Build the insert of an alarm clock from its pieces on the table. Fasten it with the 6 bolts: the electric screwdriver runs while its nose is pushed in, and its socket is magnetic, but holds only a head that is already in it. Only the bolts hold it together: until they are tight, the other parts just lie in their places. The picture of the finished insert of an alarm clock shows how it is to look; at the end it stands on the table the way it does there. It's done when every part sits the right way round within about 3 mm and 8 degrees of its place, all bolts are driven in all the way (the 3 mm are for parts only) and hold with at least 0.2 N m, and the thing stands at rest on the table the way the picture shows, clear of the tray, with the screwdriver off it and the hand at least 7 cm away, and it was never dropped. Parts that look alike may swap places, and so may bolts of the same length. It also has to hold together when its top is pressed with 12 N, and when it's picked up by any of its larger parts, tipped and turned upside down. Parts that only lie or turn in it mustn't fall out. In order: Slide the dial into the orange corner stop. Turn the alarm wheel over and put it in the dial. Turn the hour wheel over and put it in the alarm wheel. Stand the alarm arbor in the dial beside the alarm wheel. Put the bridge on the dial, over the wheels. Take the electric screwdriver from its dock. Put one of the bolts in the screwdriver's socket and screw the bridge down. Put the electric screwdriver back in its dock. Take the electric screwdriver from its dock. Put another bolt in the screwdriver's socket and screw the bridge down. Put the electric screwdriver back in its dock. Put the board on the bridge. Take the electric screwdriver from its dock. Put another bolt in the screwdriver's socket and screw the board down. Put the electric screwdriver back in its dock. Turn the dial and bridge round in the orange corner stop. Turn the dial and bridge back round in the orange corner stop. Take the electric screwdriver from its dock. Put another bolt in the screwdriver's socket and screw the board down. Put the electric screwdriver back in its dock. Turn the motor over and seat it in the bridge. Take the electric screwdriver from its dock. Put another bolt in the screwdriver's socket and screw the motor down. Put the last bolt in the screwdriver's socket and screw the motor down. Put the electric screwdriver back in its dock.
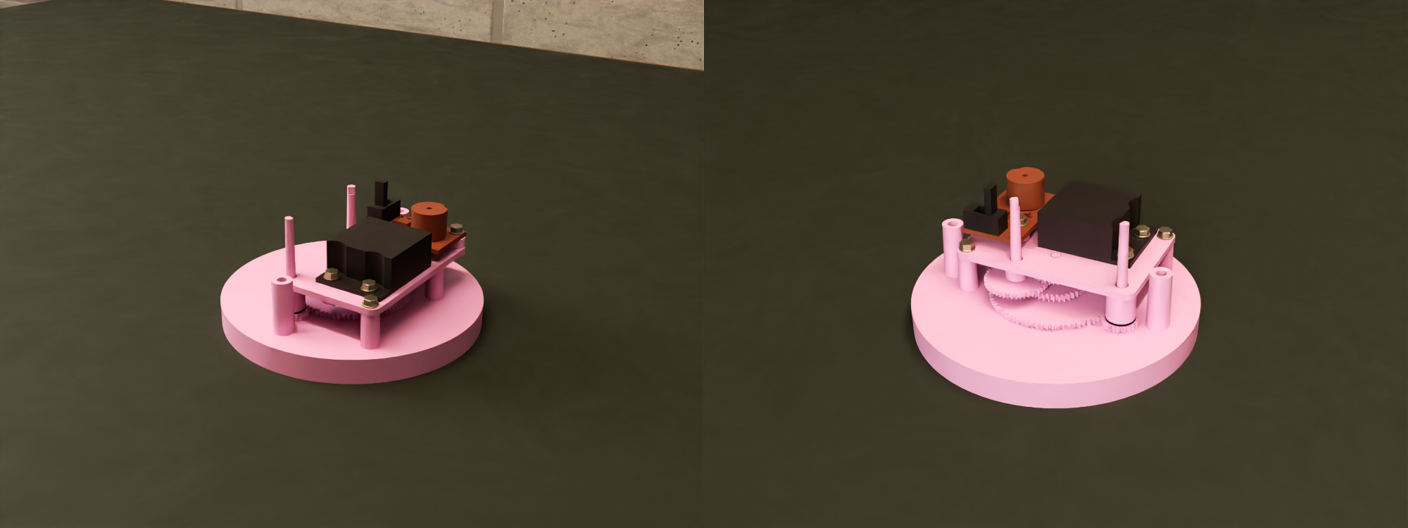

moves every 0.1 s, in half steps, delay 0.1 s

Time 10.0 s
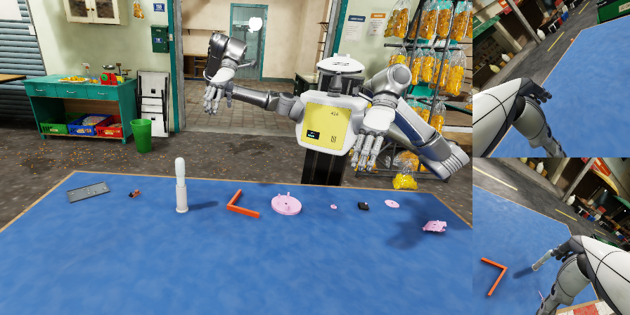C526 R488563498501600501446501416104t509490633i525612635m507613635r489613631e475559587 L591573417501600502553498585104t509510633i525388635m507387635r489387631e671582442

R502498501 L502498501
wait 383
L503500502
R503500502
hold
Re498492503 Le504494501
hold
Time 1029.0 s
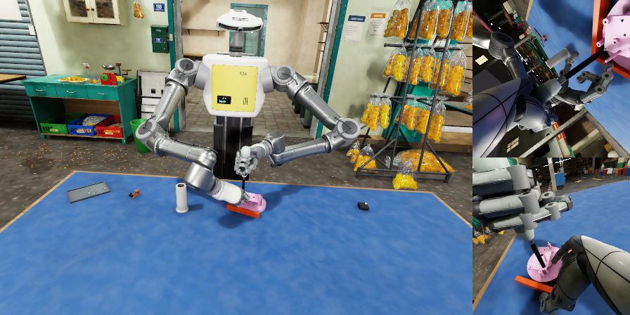C526 R504642464510570571594516471043t512511631i516592632m507547580r489543571e417596501 L510609454490510401599489489000t519449633i517435634m507459579r490464573e623591525

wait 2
Lt500497499
L498498503t500497499
Lt500497499
L499498502t500498499
Lt500498499
Lt500498499
Lt500498499
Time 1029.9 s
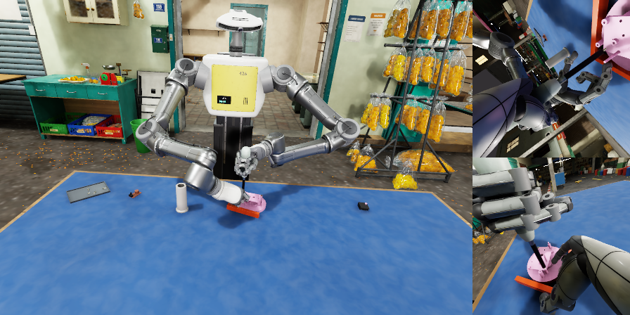C526 R504642464510570571594516471043t512511631i516592632m507547580r489543571e417596501 L510609454490510401599489489000t519449633i517435634m507459579r490464573e623591525

Lt500498499
Lt500498499
Lt500498499
Lt500498499
hold
Lt500498500
Lt500498500
Lt500497499
Lt500497499
Lt500497499
Lt500498499
Lt500498499
Lt500498499
Lt500498499
Lt500498499
Lt500498499
Lt500498500
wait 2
Lt500497499
Lt500497499
Lt500497499
Lt500498499
Lt500498499
Lt500498499
Lt500498499
Lt500498499
Lt500498499
Lt500498499
Lt500498499
hold
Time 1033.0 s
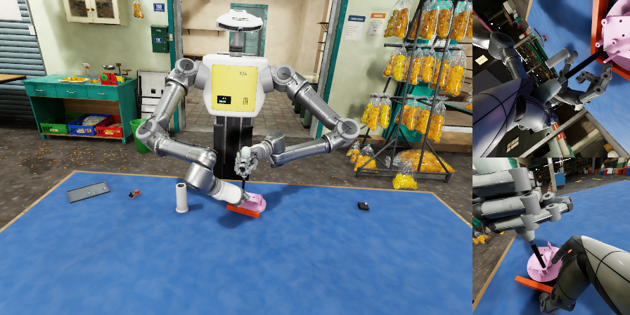C526 R504642464510570571594516471043t512511631i516592632m507547580r489543571e417596501 L510609454490510401599489489000t519449633i517435634m507459579r490464573e623591525

Lt500498500
L499500504t500498500
Lt500497499
L500500503t500497499
L499500502t500497499
Lt500498499
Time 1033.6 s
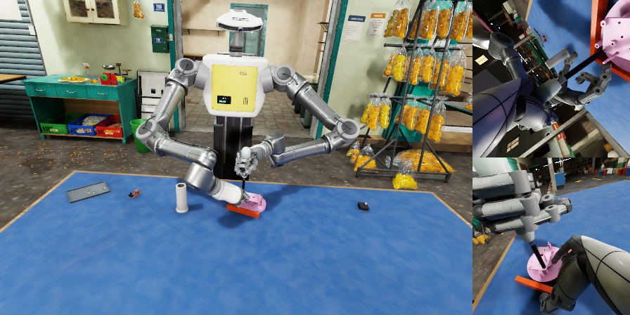C526 R504642464510570571594516471043t512511631i516592632m507547580r489543571e417596501 L511610455490510401599489489000t519449633i517435634m507459579r490464573e623591525

Lt500498499
L499498502t500498499
Lt500498499
Lt500498499
Lt500498499
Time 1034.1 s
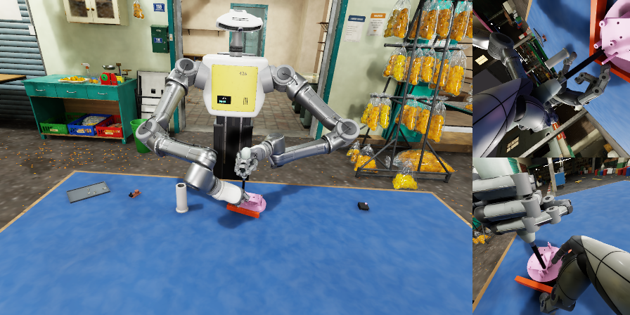C526 R504642464510570571594516471043t512511631i516592632m507547580r489543571e417596501 L511610454490510401599489489000t519449633i517435634m507459579r490464573e623592525

hold
Lt500498500
Lt500498500
hold
Lt500497499
Lt500497499
Lt500497499
Lt500498499
Lt500498499
Lt500498499
Lt500498499
Lt500498499
Lt500498499
Lt500498499
Lt500498499
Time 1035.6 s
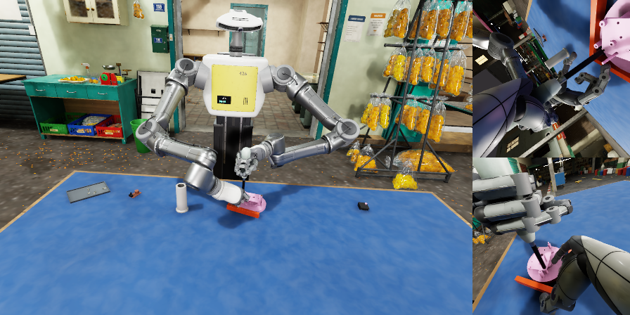C526 R504642464510570571594516471043t512511631i516592632m507547580r489543571e417596501 L511610454490510401599489489000t519449633i517435634m507459579r490464573e623592525

Lt500498500
Lt500498500
hold
Lt500497499
Lt500497499
Lt500497499
Lt500498499
Lt500498499
Lt500498499
Lt500498499
Lt500498499
Lt500498499
Lt500498499
Lt500498499
Lt500498500
Lt500498500
hold
Lt500497499
Lt500497499
Lt500497499
Lt500498499
Lt500498499
Lt500498499
Lt500498499
Lt500498499
Lt500498499
Lt500498499
Lt500498499
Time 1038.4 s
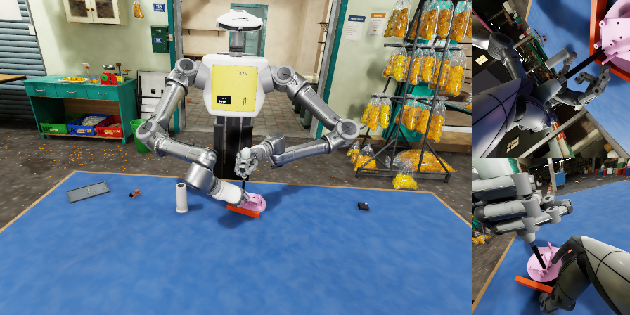C526 R504642464510570571594516471043t512511631i516592632m507547580r489543571e417596501 L511610454490510401599489489000t519449633i517435634m507459579r490464573e623592525

Lt500498500
Lt500498500
hold
Lt500497499
Lt500497499
Lt500497499
Lt500498499
Lt500498499
L499498504t500498499
Lt500498499
L498498503t500498499
Lt500498499
Lt500498499
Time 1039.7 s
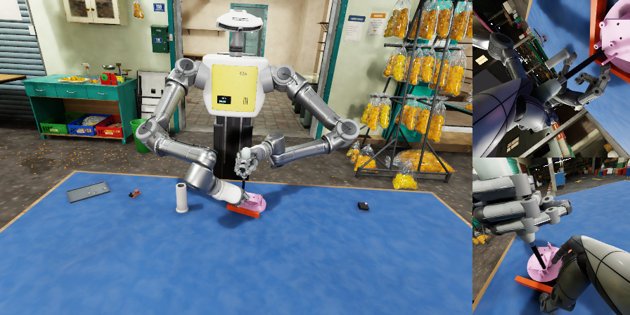C526 R504642464510570571594516471043t512511631i516592632m507547580r489543571e417596501 L510610455490510401599489489000t519449633i517435634m507459579r490464573e623592526

Lt500498499
Lt500498500
Lt500498500
Lt500497499
Lt500497499
Lt500497499
Lt500498499
Lt500498499
Lt500498499
Lt500498499
Lt500498499
Lt500498499
hold
Lt500498500
Lt500498500
hold
Lt500497499
Lt500497499
Lt500497499
Lt500498499
Lt500498499
Lt500498499
Lt500498499
Lt500498499
Lt500498499
Lt500498499
hold
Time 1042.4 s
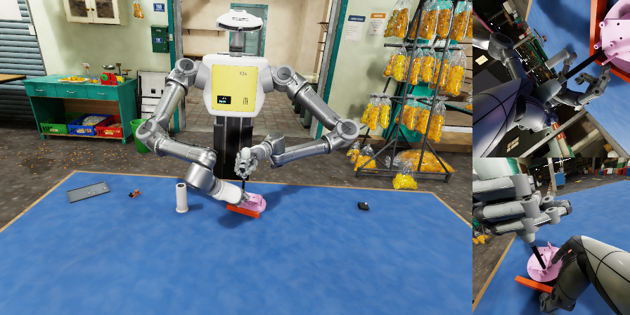C526 R504642464510570571594516471043t512511631i516592632m507547580r489543571e417596501 L510610455490510401599489489000t519449633i517435634m507459579r490464573e623592525

Lt500498500
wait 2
Lt500497499
Lt500497499
Lt500497499
Lt500498499
Lt500498499
Lt500498499
Lt500498499
Lt500498499
Lt500498499
Lt500498499
Lt500498499
hold
Lt500498500
Lt500498500
Lt500497499
Lt500497499
Lt500497499
Lt500498499
Lt500498499
Lt500498499
Lt500498499
Lt500498499
Lt500498499
L499500502t500498500
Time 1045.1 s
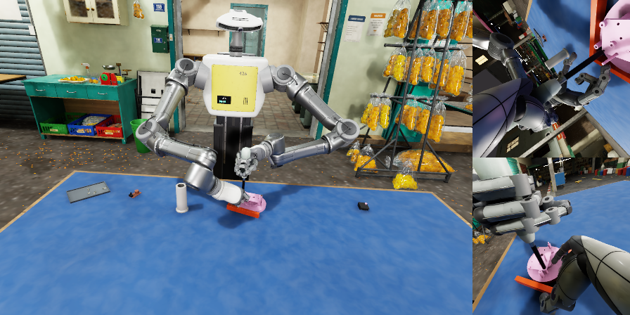C526 R504642464510570571594516471043t512511631i516592632m507547580r489543571e417596501 L510610455490510401599489489000t519449633i517435634m507459579r490464573e623592525

L498502503
L498504503
L499506502t500497499
L499508502t500497499
L499508502t500497499
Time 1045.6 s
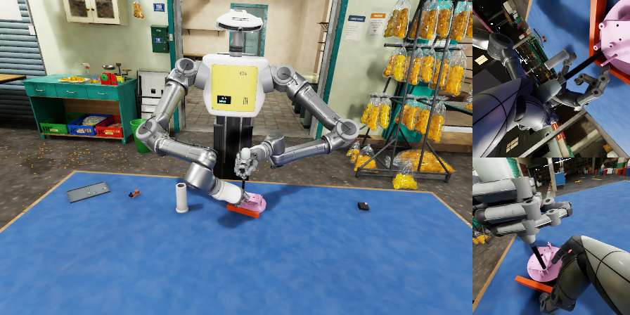C526 R504642464510570571594516471043t512511631i516592632m507547580r489543571e417596501 L510611455490511401599489489000t519449633i517435634m507459579r490464573e623592525

L500508503500500500500t500498499
Lt500498499
Lt500498499
Lt500498499
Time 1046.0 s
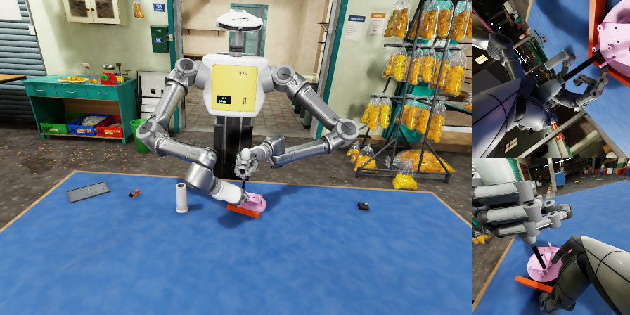C526 R504642464510570571594516471043t512511631i516592632m507547580r489543571e417596501 L511612455490512401599489489000t519449633i517435634m506459579r490464572e623592526

Lt500498499
L499504502t500498499
Lt500498499
Lt500498499
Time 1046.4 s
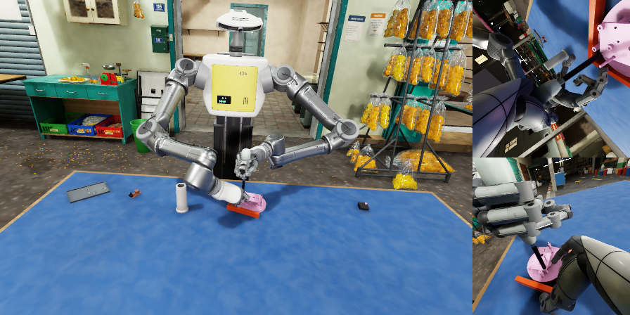C526 R504642464510570571594516471043t512511631i516592632m507547580r489543571e417596501 L510612455490512401599489489000t519449633i517435634m506459579r490464572e623592526

L498506503
Lt500498500m501498495
Lt500498500
Lt500497499
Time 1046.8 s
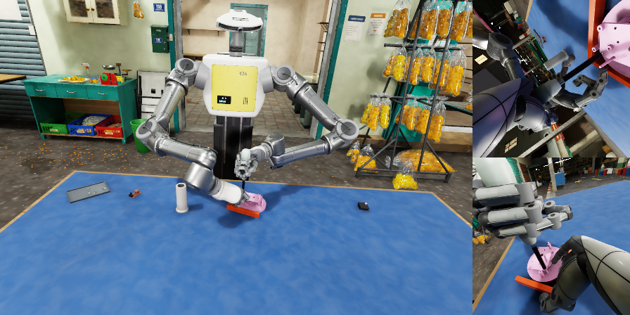C526 R504642464510570571594516471043t512511631i516592632m507547580r489543571e417596501 L510612455490512401599489489000t519449633i517435634m507459579r490464572e623592526

Lt500497499
Lt500497499
Lt500498499
Lt500498499
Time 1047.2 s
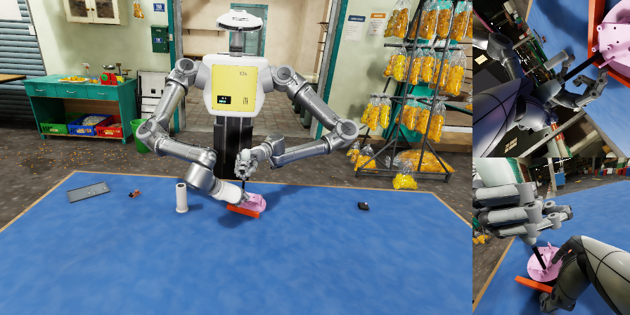C526 R504642464510570571594516471043t512511631i516592632m507547580r489543571e417596501 L510612455490512401599489489000t519449633i517435634m507459579r490464572e623592526

Lt500498499
L498506503t500498499
Lt500498499
L499508502t500498499
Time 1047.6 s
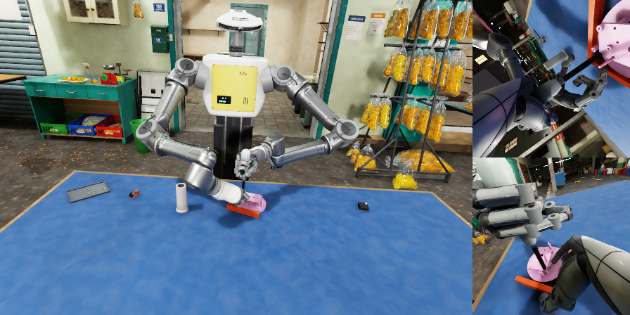C526 R504642464510570571594516471043t512511631i516592632m507547580r489543571e417596501 L510612455490512401599489489000t519449633i517435634m507459579r490464572e623593526

Lt500498500
L499508504
Lt500497499
L499510502t500497499
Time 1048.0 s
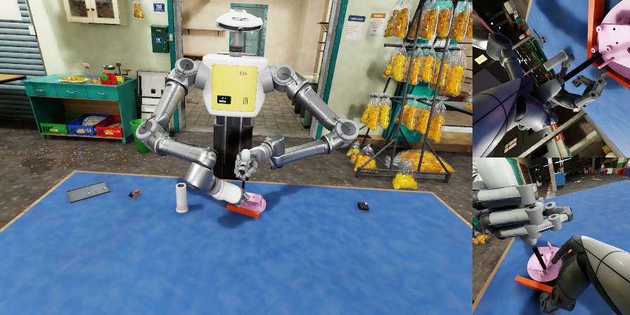C526 R504642464510570571594516471043t512511631i516592632m507547580r489543571e417595501 L510612455490513401599489489000t519449633i517435634m507459579r490464572e623593526

Lt500497499
L499512502t500498499
Lt500498499
Lt500498499
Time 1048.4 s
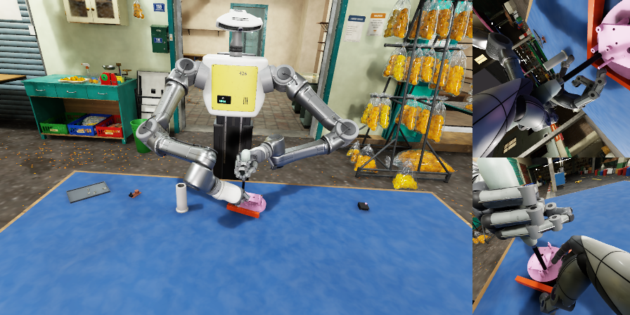C526 R504642464510570571594516471043t512511631i516592632m507547580r489543571e417595501 L510613454490513401599489489000t519449633i517435634m507459579r490464572e623593526

Lt500498499
L498512503t500498499
Lt500498499
hold
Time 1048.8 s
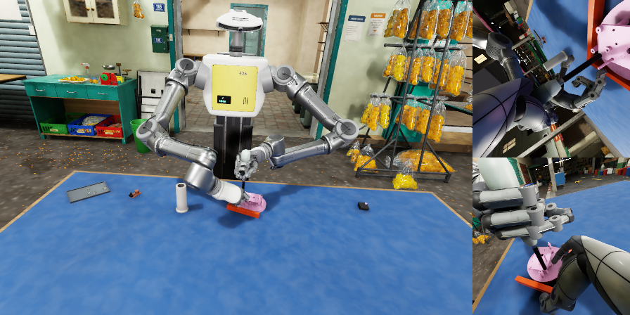C526 R504642464510570571594516471043t512511631i516592632m507547580r489543571e417596501 L510613454490514401599489489000t519449633i517435634m507459579r490464572e623592525

Lt500498500
hold
Lt500497499
Lt500497499
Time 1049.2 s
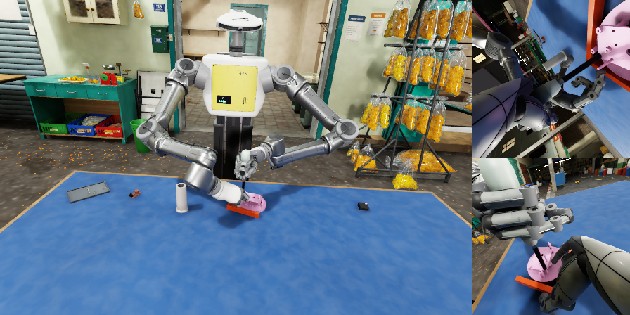C526 R504642464510570571594516471043t512511631i516592632m507547580r489543571e417595501 L510613454491514401599489489000t519449633i517435634m507459579r490465572e623592525

Lt500497499
Lt500498499
Lt500497499
Lt500497499
L500512503t500498499
Lt500498499
Lt500498499
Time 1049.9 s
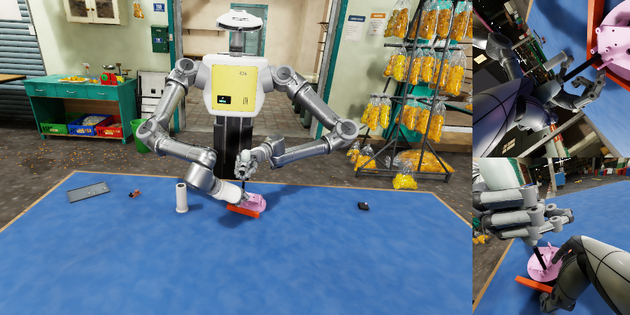C526 R504642464510570571594516471043t512511631i516592632m507547580r489543571e417595501 L510613454490514401599489489000t519449633i517435634m507459579r490465572e623592525

Lt500498499
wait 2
L498508503t500498500
L498504503t500498500
L498500503
L498496503t500497499
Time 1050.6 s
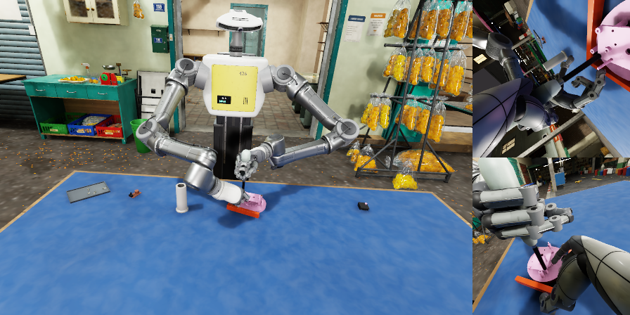C526 R504642464510570571594516471043t512511631i516592632m507547580r489543571e417596501 L511613454490514401599489489000t519449633i517435634m507459579r490465572e623592525

L499494504494496501500t500497499
L502494504494490501500t500497499
L502496504496486499500t500497499
L502500504497486500500t500497499e486512495
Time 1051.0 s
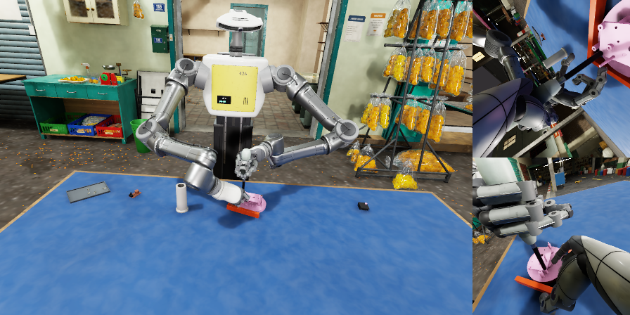C526 R504642464510570571594516471043t512511631i516592632m507547580r489543571e417596501 L511612454495512401599489493000t519449633i517435634m507459579r490464572e623593525

L502500504499490502500t500497499
Lt500497499
R499500502 L498500503498502499500t500498499
L493500503498508499500t500498499
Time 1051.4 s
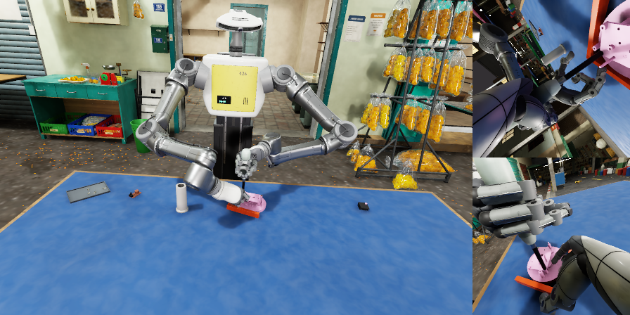C526 R504642464510570571594516471043t512511631i516592632m507547580r489543571e417596501 L512612454500512401599489499000t519449633i517435634m507459579r490464572e621594525

L494502501499508502500t500498499
Lt500498499
Lt500498499
L499500502498500499500t500498499
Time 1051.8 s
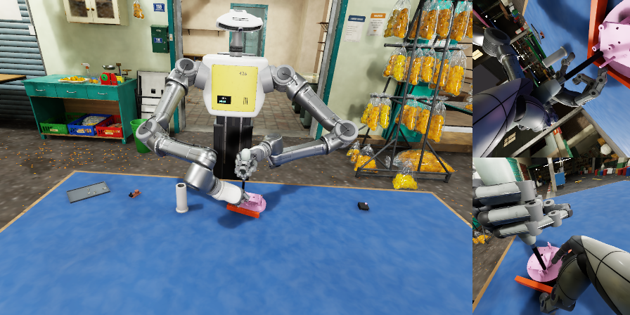C526 R504642464510570571594516471043t512511631i516592632m507547580r489543571e417596501 L511612454496512401599489494000t519449633i517435634m507459579r490464572e622593525

hold
L498500503t500498500
Lt500498500
Lt500498499
Lt500497499
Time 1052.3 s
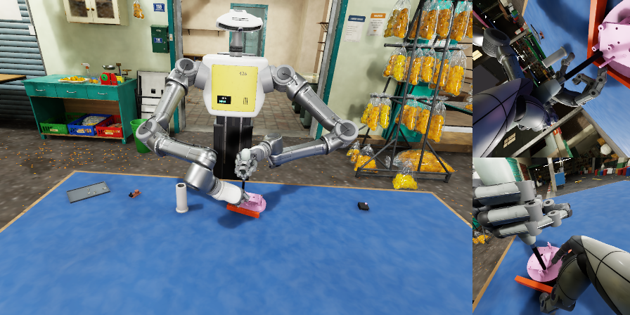C526 R504642464510570571594516471043t512511631i516592632m507547580r489543571e417596501 L511612455496512401599489494000t519449633i517435634m507459579r490464572e622593525

Lt500497499
Lt500498499
L499500502t500498499
Lt500498499
hold
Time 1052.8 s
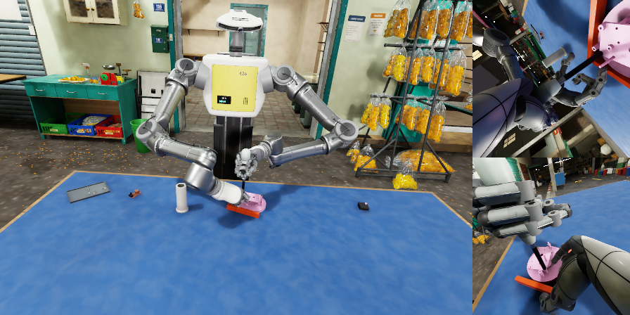C526 R504642464510570571594516471043t512511631i516592632m507547580r489543571e417596501 L511612455496512401599489494000t519449633i517435634m507459579r490464572e622593525

hold
hold
hold
hold
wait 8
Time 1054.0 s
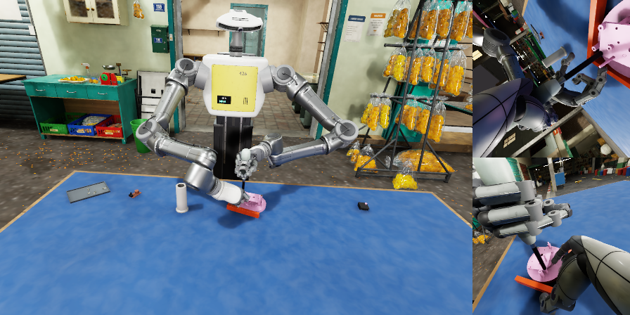C526 R504642464510570571594516471043t512511631i516592632m507547580r489543571e417596501 L511612455496512401599489494000t519449633i517435634m507459579r490464572e622593525

hold
hold
hold
hold
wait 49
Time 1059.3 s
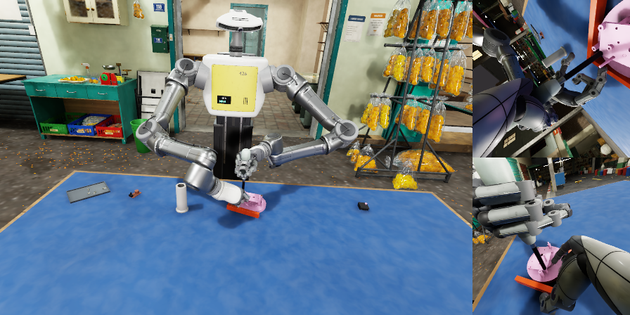C526 R504642464510570571594516471043t512511631i516592632m507547580r489543571e417596501 L511612455496512401599489494000t519449633i517435634m507459579r490464572e622593525

hold
hold
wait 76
R498504503
R497510505
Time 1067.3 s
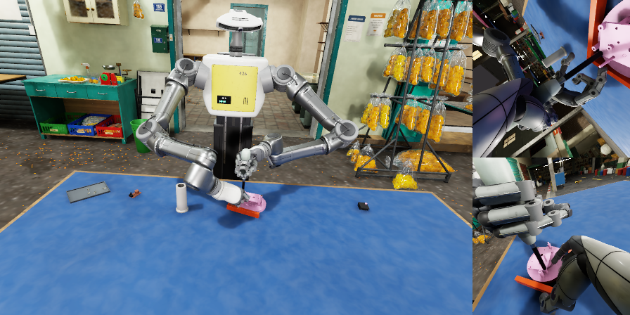C526 R504642464510570571594516471043t512511631i516592632m507547580r489543571e417596501 L511612455496512401599489494000t519449633i517435634m507459579r490464572e622593525

R497516505501500498500
R496520502
R496520502
R498516503
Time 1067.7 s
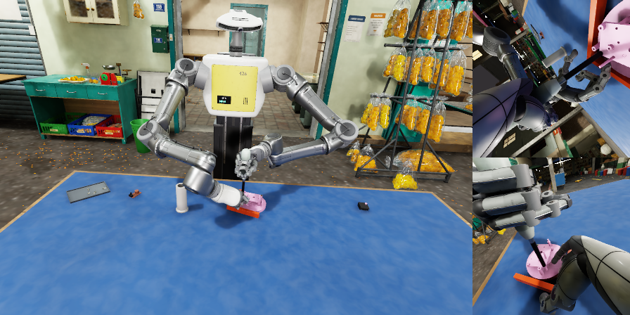C526 R503646465510569571595515471043t512511631i516592632m507547580r489543571e418597501 L511612455496512401599489494000t519449633i517435634m507459579r490464572e622593525

R499512502
R499508502
R498508503
R498508503
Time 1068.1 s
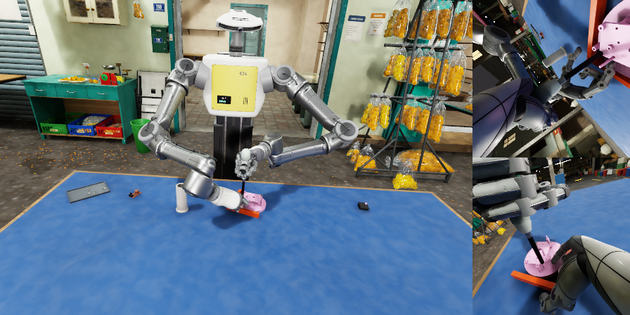C526 R503648464511569571595515471042t512511631i517590632m507547580r489543571e419598502 L511612455496512401599489494000t519449633i517435634m507459579r490464572e622593525

hold
Ri497502501
Ri497503501
hold
Ri496504500
hold
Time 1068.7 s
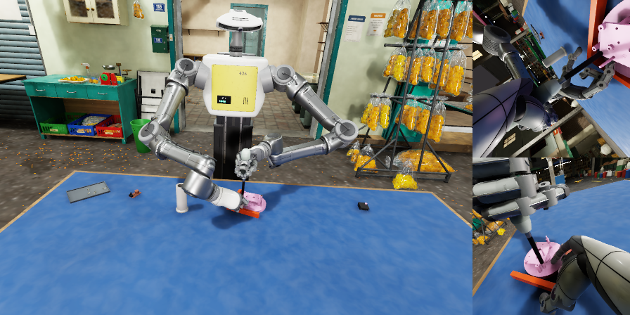C526 R503648464512570571595513471042t512511631i517590633m507547580r489543571e419598502 L511612455496511401599489494000t519449633i517435634m507459579r490464572e622593525

hold
Ri496505500 L498498499
L498496499
Ri495505500 L498494499
Ri495506500 L499492502
L498490503
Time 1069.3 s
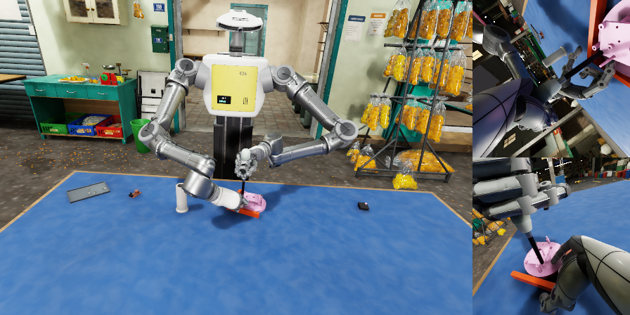C526 R504648464512569571595513471042t512511631i517590632m507547580r489543571e419598502 L511611454496511401599489494000t519449633i517435634m507459579r490464572e622593525

L498490503
Ri495507500 L499492502
L499492502
hold
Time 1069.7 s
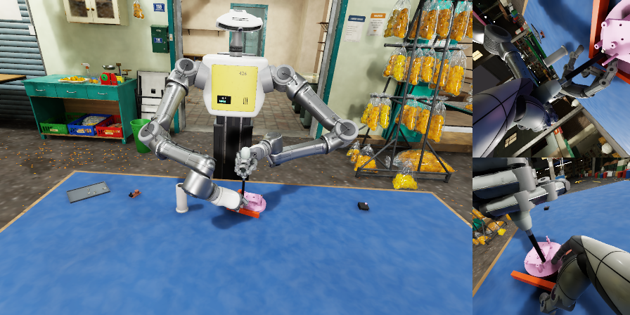C526 R503648464512569571595513471042t512511631i517590633m507547580r489543571e419598502 L511610455496511401599489495000t519449633i517435634m507459579r490464572e622592525

hold
Ri495507499
Ri495508499
Ri494508499
R499506502
R497494500
R497482500i495508500
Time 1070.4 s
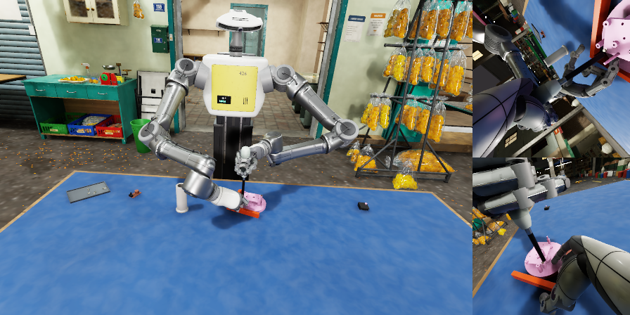C526 R503648465511569571595513472042t512511631i515591632m507547580r489543571e419598502 L511609455496510401599489495000t519449633i517435634m507459579r490464572e622592524

R499478502i497506500
R499478502i501497500
R498486503i503494500
Ri503494500
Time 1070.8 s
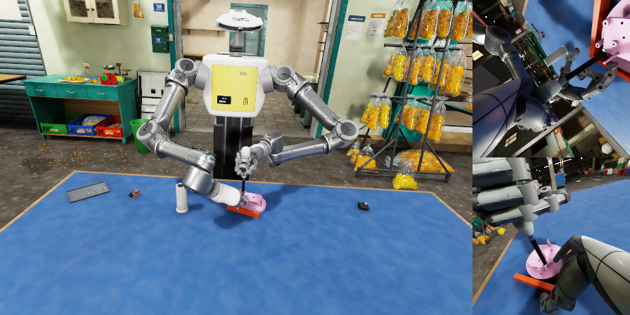C526 R503644464510569571595515471045t512511631i513597632m507547580r489543571e417597501 L511609454496511401599489495000t519449633i517435634m507459579r490464572e622592524

hold
Ri501498500
hold
hold
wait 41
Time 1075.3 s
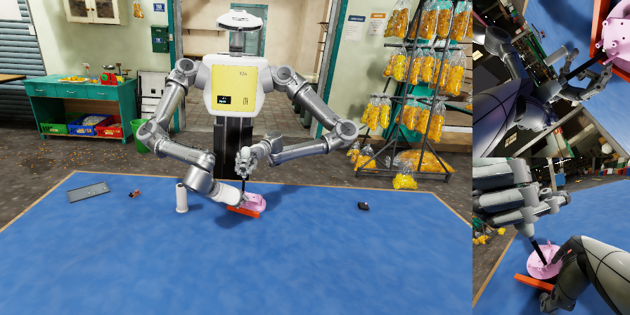C526 R503644464510569571595515471043t512511631i516592632m507547580r489543571e417597501 L511610455496511401599489495000t519449633i517435634m507459579r490464572e622592525

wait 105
Rt500497502i500502502
R500492503t499494503i500506503
R500486503t499494503i500507503
R499478502t499496501i500504501
R496470502500502500500t501505497i500494497
R490462503500506500500t501509499i500493500r500500499e478484497
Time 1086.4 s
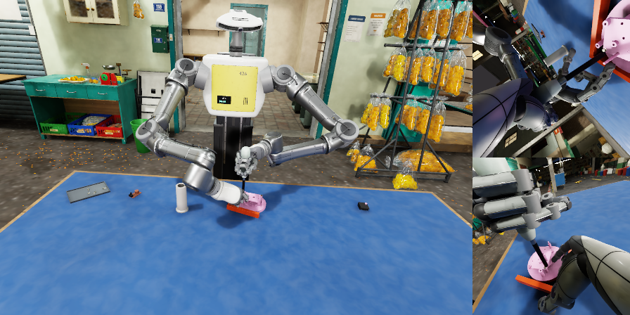C526 R503642464510569571595515471053t511504634i516599635m507547580r489543571e416596501 L511610455496511401599489495000t519449633i517435634m507459579r490464572e622592525

R483456503500512500500t502519497i501484500m500500497r500500497 L498496503
R471448504499522502500t500500499i500501500m500500499r500500499 L498488503
R461442507496530502500t500496499i500502498m500500501r500500501 L497478500
R454438510496536502500 L494464498
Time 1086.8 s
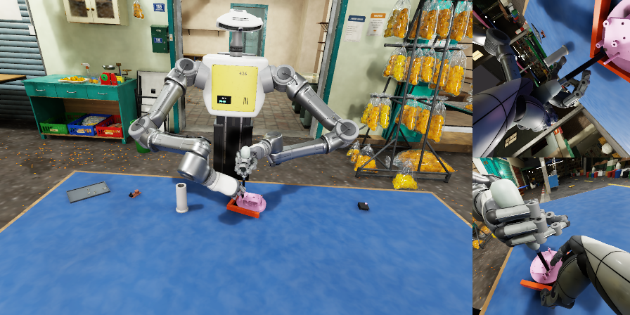C526 R500633464517570569591516462032t514518631i517586635m507547578r489543569e407593502 L511609455496511401599489494000t519449633i517435634m507459579r490464572e622592524

R452436510497538500500 L487452498
R452440513499536502500i500500499 L467444494
R449446513499536502500 L448442491503498500500e457468433
R440456509496538502500 L430444485
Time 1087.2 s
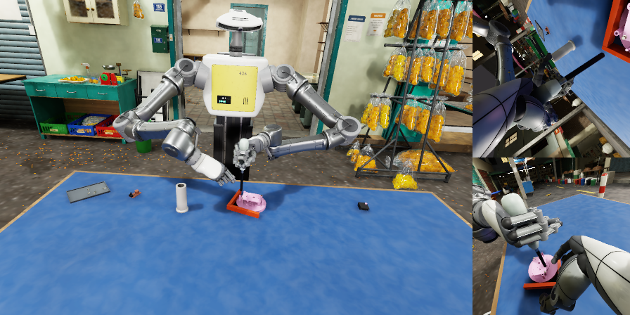C526 R491619466533573560577516439043t512510631i517592633m507547580r489543571e389590510 L508600453496510401599489494000t519449633i517435634m507459579r490464572e621587518

R431468505496538502500 L417452483504498501500
R421484498499536502500 L407464483
R415496492499536502500 L401472484e401494433
R411504491496538502500 L399476483502498501500
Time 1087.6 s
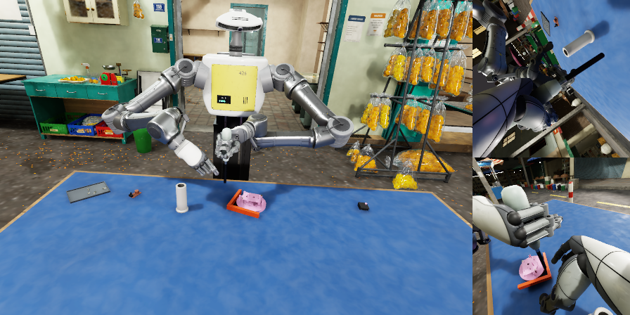C526 R477612466547575547557515419043t512510631i517592632m507547580r489543571e374587523 L491590449497512401599489496000t519449633i517435634m507459579r490464572e604584502

R411504491496538502500 L399478483504498501500
R412504490496538502500 L400486486e395494461
R412504487498536503500 L404498487503498502500
R409506487498536503500 L416510488
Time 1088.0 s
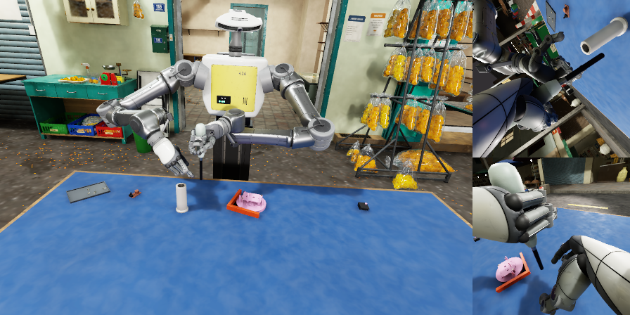C526 R457613463557576530531514406043t512510631i517592632m507547580r489543571e362585538 L468586445498514401599489497000t519449633i517435634m507459579r490464572e582583491

R409508495497538505500 L435514489e434506490
R412514504495536504500 L460510494
R417520518496534502500 L481504499
R421528533498534503500 L494500501
